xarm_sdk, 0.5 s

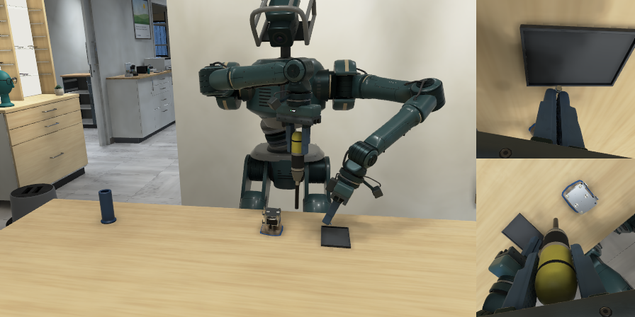R 494 70 253, 0 0 -100, -52 -85 0, 35. L 481 156 43, 8 -42 -90, 98 -15 16, 2. Base. Camera 1529 115 530, -94 -19 -28, -19 98 -3
right.set_servo_cartesian([494.1, 70.0, 253.1, 179.8, 0.0, -31.2])
right.set_gripper_position(268)
left.set_servo_cartesian([481.3, 156.2, 43.4, 170.1, 23.3, 77.3])
left.set_gripper_position(14)
base.move(0.0, 0.0, 0.0)

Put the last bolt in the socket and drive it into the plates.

right.set_servo_cartesian([494.2, 70.5, 254.5, 179.8, 0.0, -31.1])
right.set_gripper_position(0)
left.set_servo_cartesian([486.3, 150.8, 47.2, 153.5, 17.7, 34.7])
left.set_gripper_position(26)
